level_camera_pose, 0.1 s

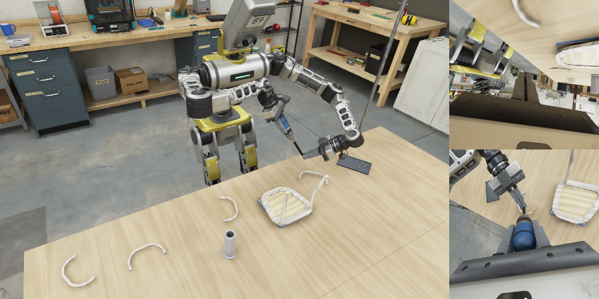R 261 645 1016, 56 82 -11, -44 18 -88, 35. L 363 777 996, -81 57 16, -19 0 -98, 3. Base. Camera 907, 1 60 80, 100 -2 0
R565661504556582489456518412035 L591694499419557516481500402003 B500500500

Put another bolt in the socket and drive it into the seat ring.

R565662504556582488444528422025 L591694499419557516480500402005
